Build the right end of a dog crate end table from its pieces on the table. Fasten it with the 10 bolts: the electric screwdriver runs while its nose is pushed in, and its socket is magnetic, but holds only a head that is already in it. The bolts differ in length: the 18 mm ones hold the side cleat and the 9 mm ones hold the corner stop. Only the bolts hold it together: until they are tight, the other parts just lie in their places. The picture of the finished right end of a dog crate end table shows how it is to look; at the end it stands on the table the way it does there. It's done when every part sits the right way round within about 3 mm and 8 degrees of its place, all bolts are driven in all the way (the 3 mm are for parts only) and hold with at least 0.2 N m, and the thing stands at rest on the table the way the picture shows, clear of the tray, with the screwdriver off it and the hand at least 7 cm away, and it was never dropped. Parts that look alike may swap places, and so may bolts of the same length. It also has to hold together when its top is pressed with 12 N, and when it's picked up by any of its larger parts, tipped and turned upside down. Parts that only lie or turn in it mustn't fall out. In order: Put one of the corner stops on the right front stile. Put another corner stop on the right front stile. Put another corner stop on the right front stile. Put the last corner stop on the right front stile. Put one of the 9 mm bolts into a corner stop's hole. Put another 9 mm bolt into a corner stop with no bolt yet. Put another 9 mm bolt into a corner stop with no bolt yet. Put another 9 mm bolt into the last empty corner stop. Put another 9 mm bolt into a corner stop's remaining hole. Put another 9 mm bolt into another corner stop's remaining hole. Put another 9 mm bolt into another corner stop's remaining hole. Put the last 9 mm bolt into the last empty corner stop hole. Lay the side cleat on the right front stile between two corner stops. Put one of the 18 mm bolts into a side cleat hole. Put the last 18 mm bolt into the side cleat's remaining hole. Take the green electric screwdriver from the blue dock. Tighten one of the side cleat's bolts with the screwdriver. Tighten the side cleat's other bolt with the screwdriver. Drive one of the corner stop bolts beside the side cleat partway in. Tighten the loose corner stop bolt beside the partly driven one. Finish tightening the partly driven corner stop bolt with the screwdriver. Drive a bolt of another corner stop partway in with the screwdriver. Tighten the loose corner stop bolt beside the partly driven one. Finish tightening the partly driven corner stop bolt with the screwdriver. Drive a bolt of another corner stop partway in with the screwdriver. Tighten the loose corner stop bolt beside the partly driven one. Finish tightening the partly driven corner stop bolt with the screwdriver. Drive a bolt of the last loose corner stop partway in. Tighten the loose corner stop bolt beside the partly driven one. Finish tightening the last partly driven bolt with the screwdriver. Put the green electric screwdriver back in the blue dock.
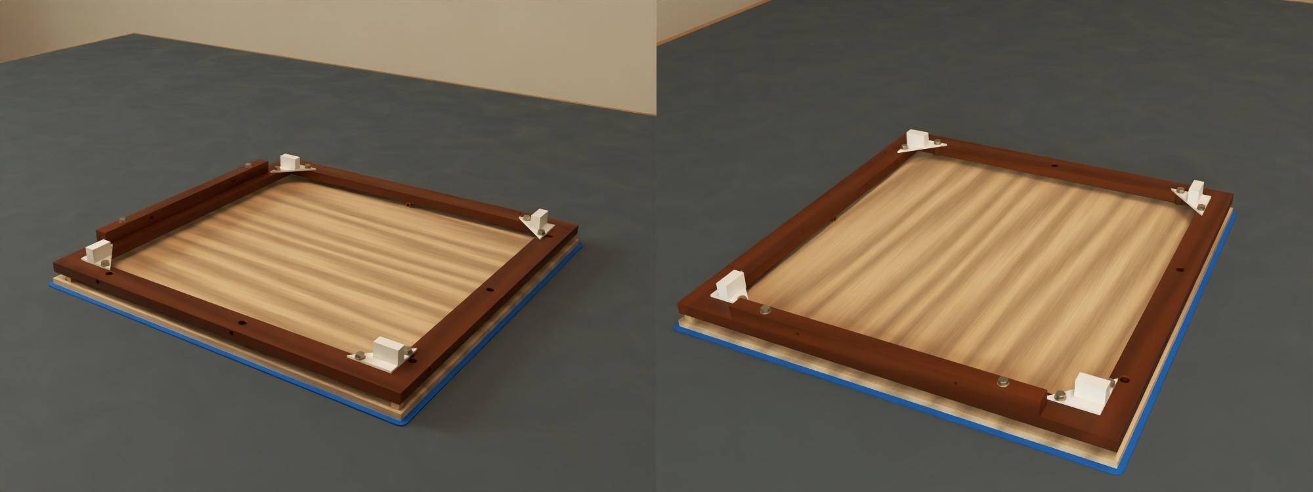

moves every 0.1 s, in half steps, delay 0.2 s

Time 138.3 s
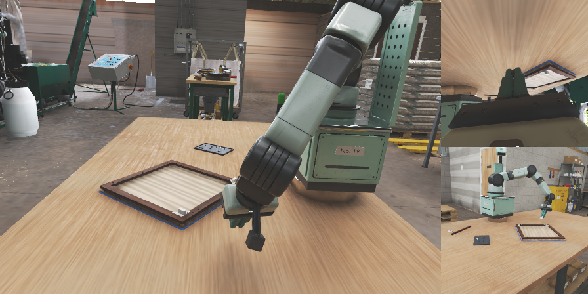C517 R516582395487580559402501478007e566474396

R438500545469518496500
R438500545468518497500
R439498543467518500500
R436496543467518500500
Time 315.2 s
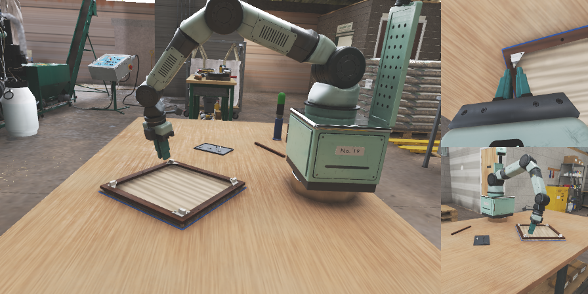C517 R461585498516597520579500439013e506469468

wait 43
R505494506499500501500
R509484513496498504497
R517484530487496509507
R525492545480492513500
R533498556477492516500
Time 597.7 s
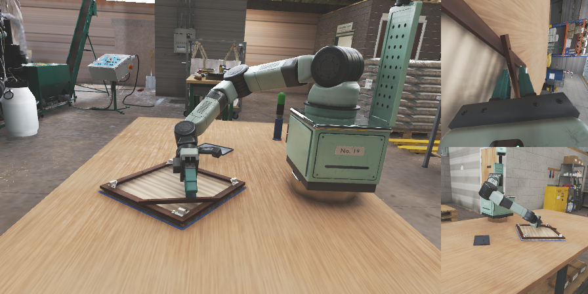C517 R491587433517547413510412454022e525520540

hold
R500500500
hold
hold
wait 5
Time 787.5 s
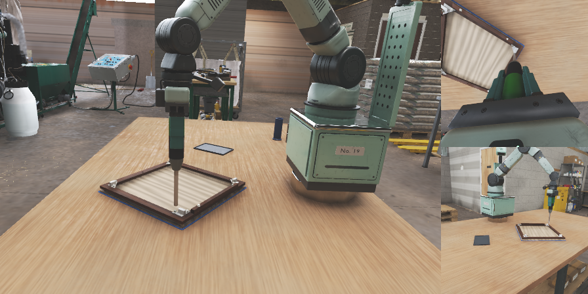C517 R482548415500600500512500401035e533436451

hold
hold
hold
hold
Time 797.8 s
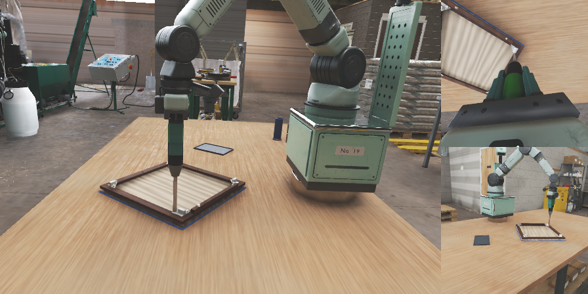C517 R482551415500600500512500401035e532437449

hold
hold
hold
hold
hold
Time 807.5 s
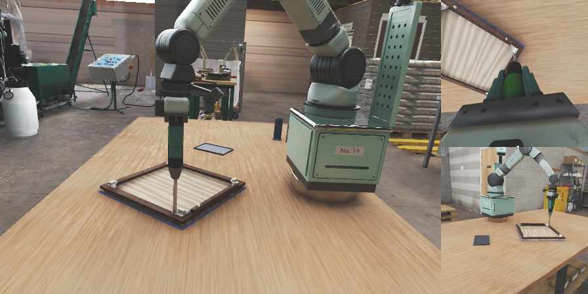C517 R482553415500600500513500401035e532438448

hold
hold
hold
hold
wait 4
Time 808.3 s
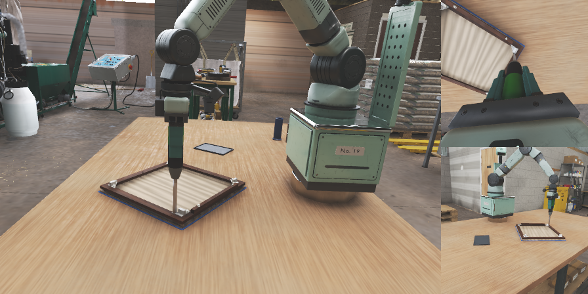C517 R482553415500600500512500401035e532438448

hold
hold
hold
hold
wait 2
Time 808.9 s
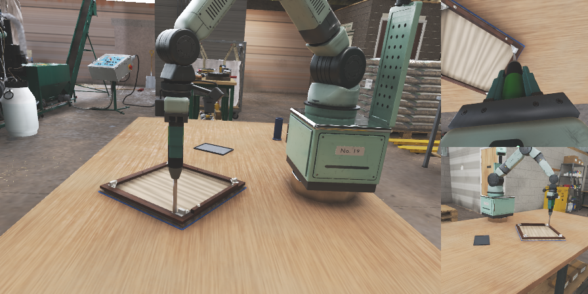C517 R482553415500600500512500401035e532438448

hold
hold
hold
hold
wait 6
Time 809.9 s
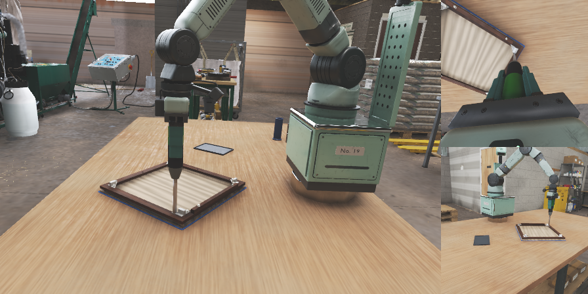C517 R482553415500600500512500401035e532438448

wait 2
R500502500
R500492500
R500484500
R500480500
R504478502
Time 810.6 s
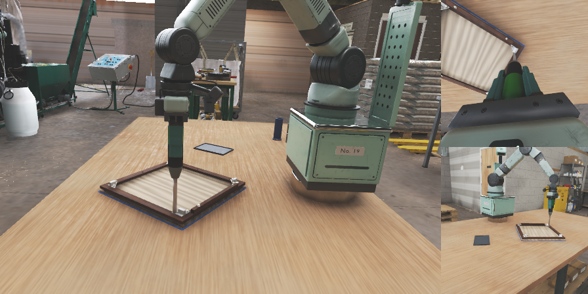C517 R482552415500600500512500401035e532438448

R517482503
R527488505
R534494507
R531502507
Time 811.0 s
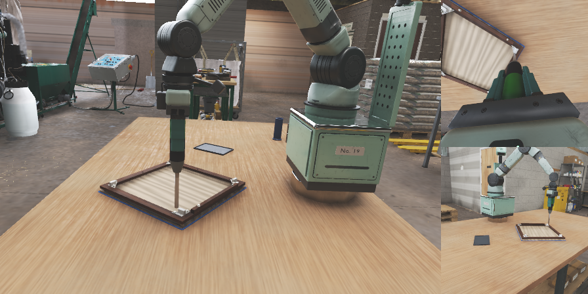C517 R484549416500600500512500401035e535435449

R518512502
R507514502
hold
hold
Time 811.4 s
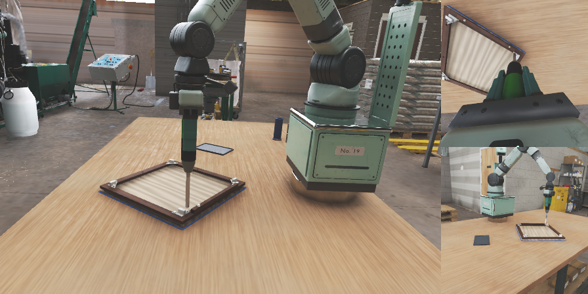C517 R490550417500600500512500401035e537433450

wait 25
R499498499
R497498497
hold
hold
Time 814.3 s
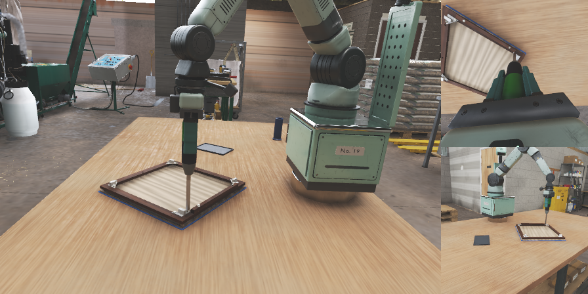C517 R490551417500600500512500401035e537433449

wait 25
R500500500
R501504501
R501506501
R503506500
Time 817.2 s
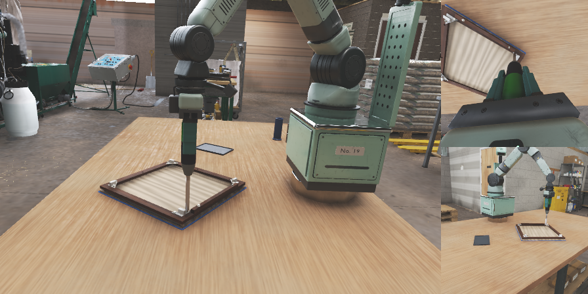C517 R490551416500600500512500401035e537434449

R501508499
R500508500
hold
R500508500
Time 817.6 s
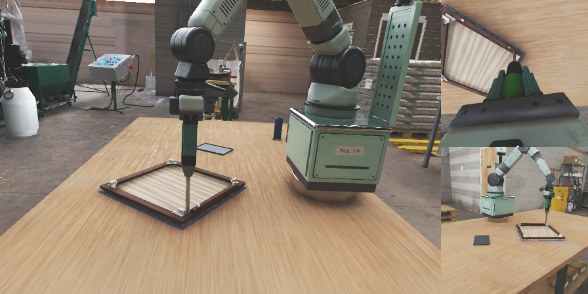C517 R490552416500600500512500401035e537434449

R500508500
R500508500
hold
R500508500
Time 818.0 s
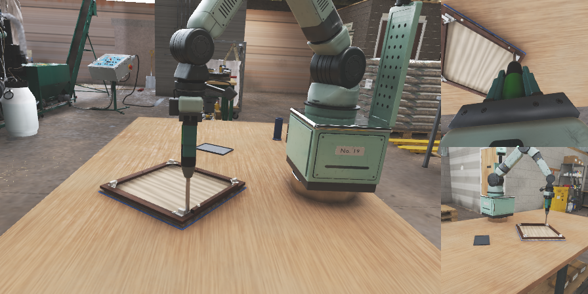C517 R490552416500600500512500401035e536434449

hold
R501508501
hold
hold
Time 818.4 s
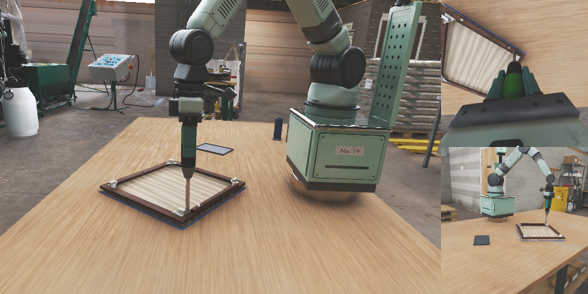C517 R490553416500600500512500401035e536435449

hold
R500508500
hold
hold
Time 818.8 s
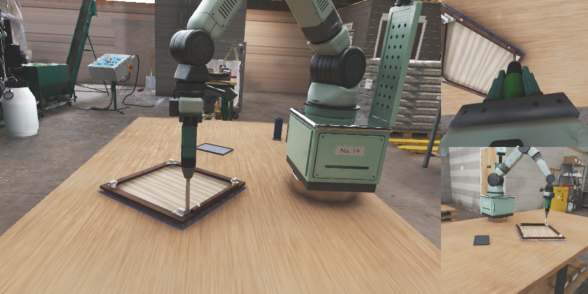C517 R490553417500600500512500401035e536434449

hold
hold
hold
hold
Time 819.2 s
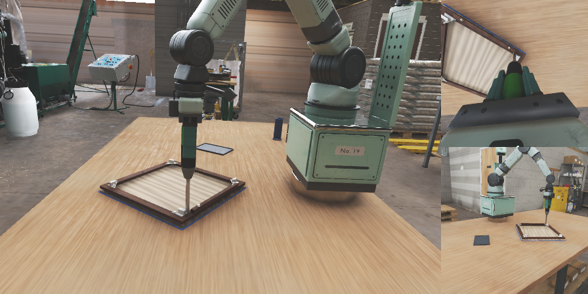C517 R490553416500600500512500401035e536435449

hold
hold
hold
hold
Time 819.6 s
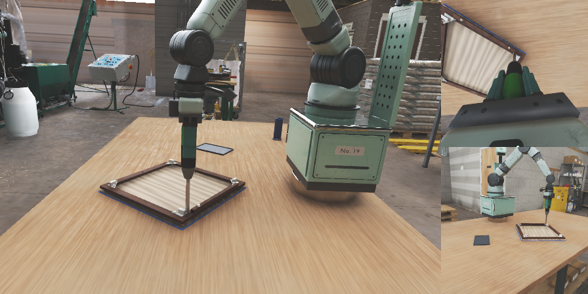C517 R490553416500600500512500401035e536435448

hold
hold
hold
R501506501
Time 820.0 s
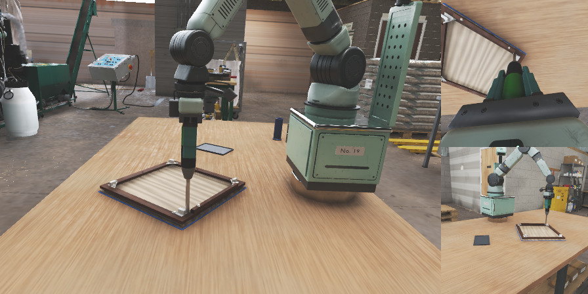C517 R490553416500600500514500401035e536435448

hold
hold
hold
hold
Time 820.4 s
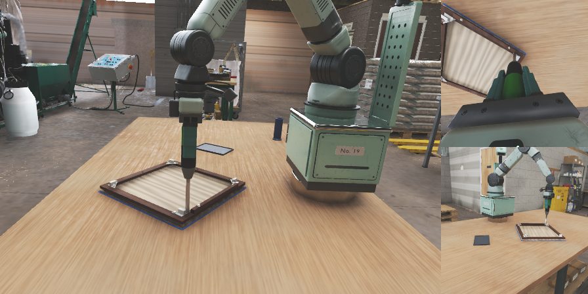C517 R490553417500600500513500401035e536435449

hold
hold
hold
hold
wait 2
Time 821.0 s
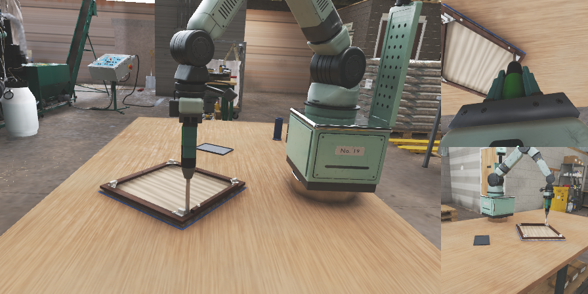C517 R490553417500600500512500401035e536435449

hold
hold
hold
hold
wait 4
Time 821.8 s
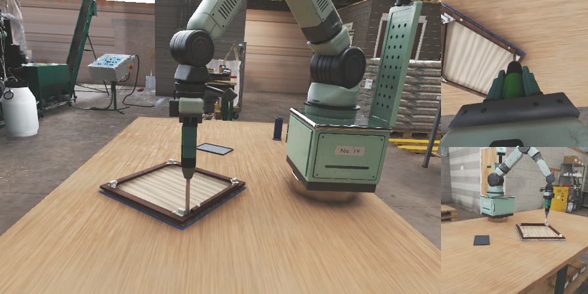C517 R490553417500600500512500401035e536435449

hold
hold
hold
hold
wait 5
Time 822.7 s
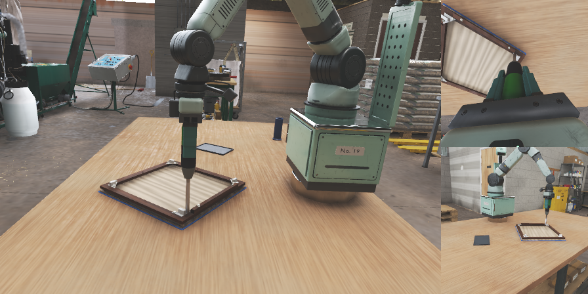C517 R490553417500600500512500401035e536435449

hold
hold
hold
hold
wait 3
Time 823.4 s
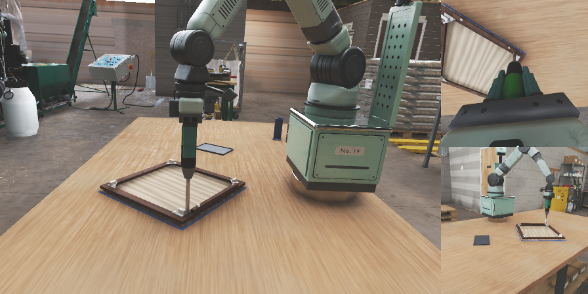C517 R490553417500600500512500401035e536435449

hold
hold
hold
hold
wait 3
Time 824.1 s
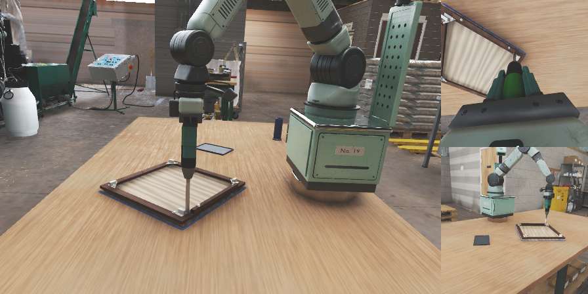C517 R490553417500600500512500401035e536435449

hold
hold
hold
hold
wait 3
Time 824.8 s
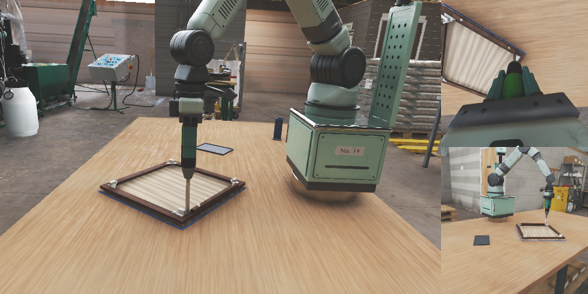C517 R490553417500600500512500401035e536435449

hold
hold
hold
hold
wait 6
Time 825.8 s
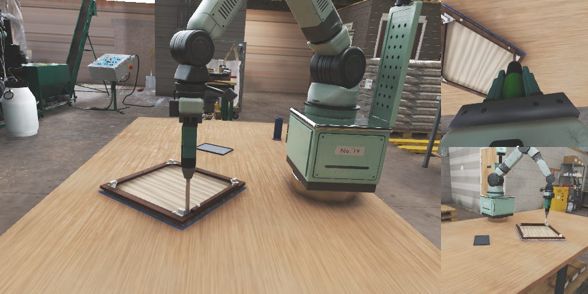C517 R490553417500600500512500401035e536435449

hold
hold
hold
hold
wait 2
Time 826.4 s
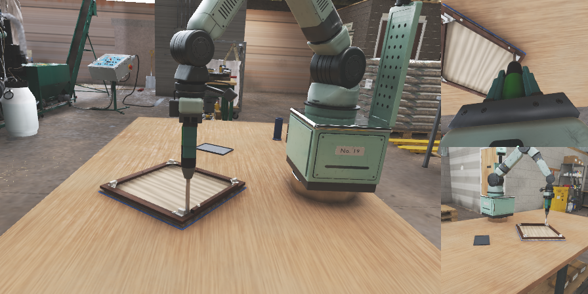C517 R490553417500600500512500401035e536435449

hold
hold
hold
hold
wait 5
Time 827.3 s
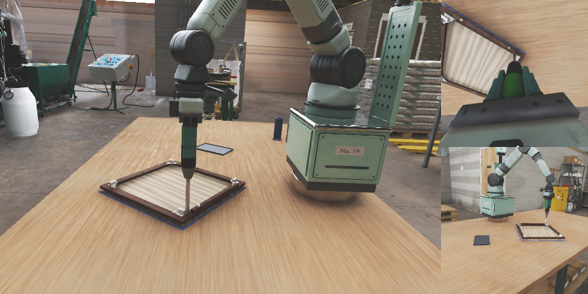C517 R490553417500600500512500401035e536435449

hold
hold
R500502500
R501494499
R501486499
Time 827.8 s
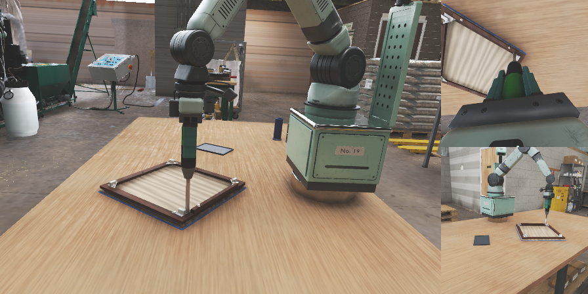C517 R490553417500600500512500401035e536435449

R501480501
R493472504
R471472513
R450472522
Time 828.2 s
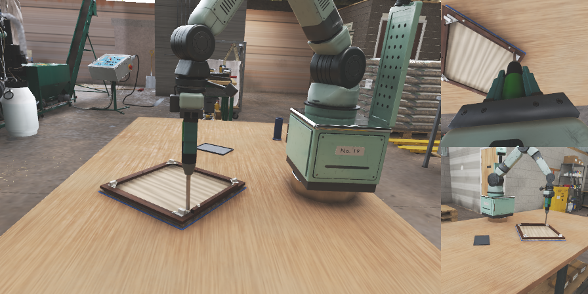C517 R490550417500600500512500401035e537433449

R431472534
R417474540
R408480545
R408488545
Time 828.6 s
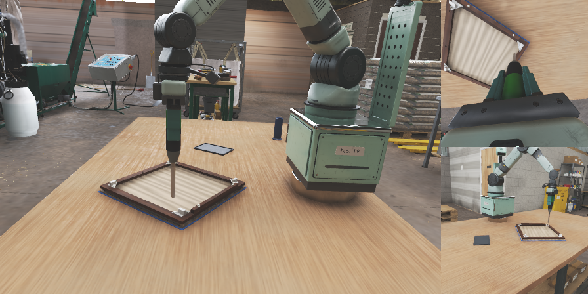C517 R478544422500600500512500401035e534434453

R408494548
R409500549
R408504548
R405510548
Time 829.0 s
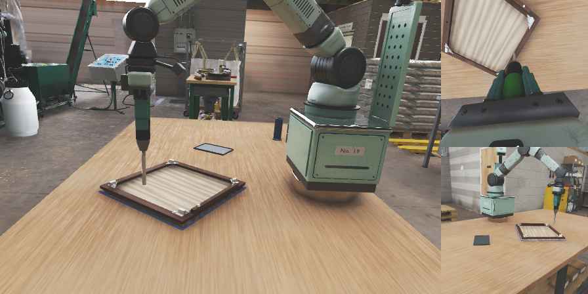C517 R458542432500600500513500401035e524441458

R408516545
R419520540
R434516532
R455510522
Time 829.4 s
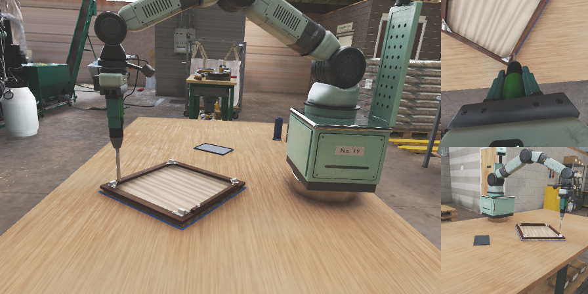C517 R438545442501600500513500401035e513456462

R478504509
R494500503
hold
hold
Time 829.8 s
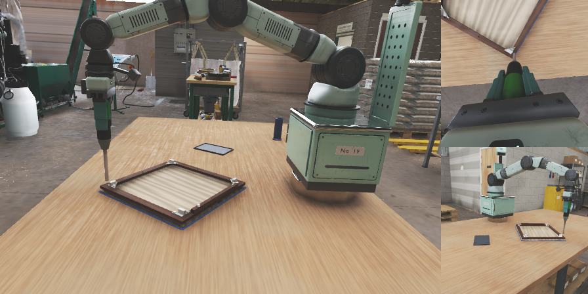C517 R430548446500600500513500401035e507468464

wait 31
R504498499
R520502501
R528504501
R521510502
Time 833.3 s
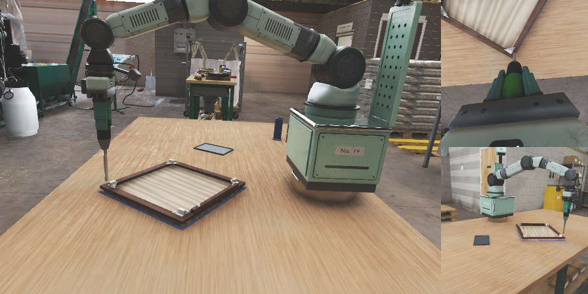C517 R430548446500600500513500401035e507468464

R511512500
R504508502
R500500500
hold
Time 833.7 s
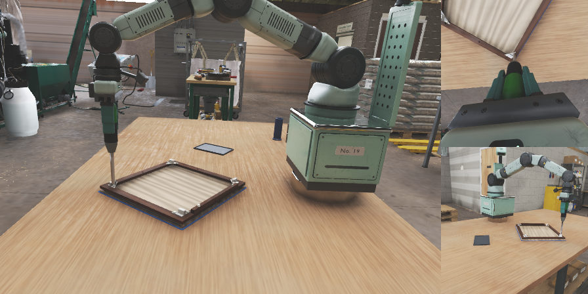C517 R435550447500600500513500401035e509463464

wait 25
R501498501
hold
hold
hold
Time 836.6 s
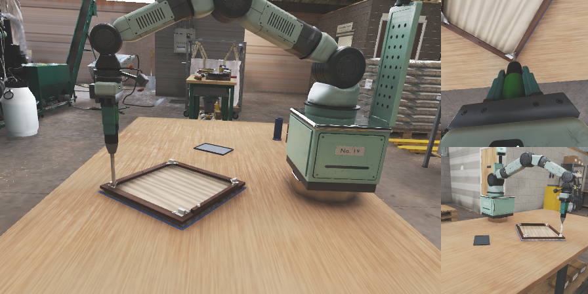C517 R435550447500600500513500401035e509463465

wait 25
R500500500
R500502500
R501504499
hold
R501502501
hold
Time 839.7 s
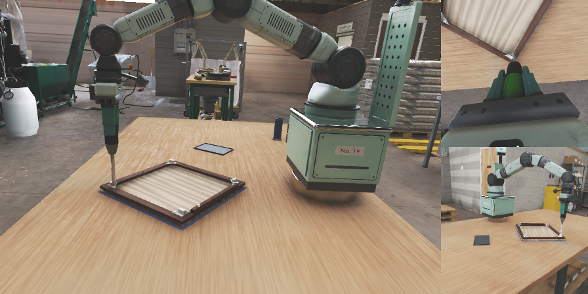C517 R435551447500600500513500401035e509463465

R500502503
R498500504
R498500507
hold
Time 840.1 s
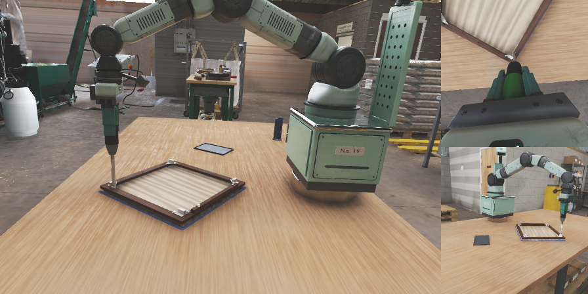C517 R435551447500600499513499401035e509463465

R497500503
R497500500
R499502496
R502500496
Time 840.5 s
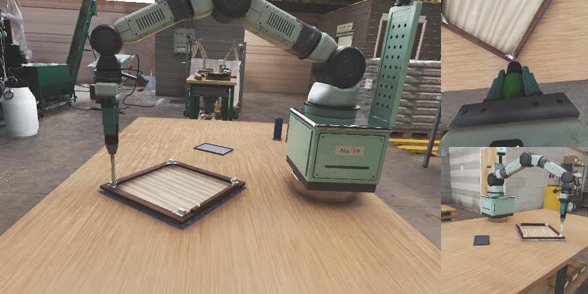C517 R434551447500600499513499401035e509463465

hold
R504498499
hold
R504500502
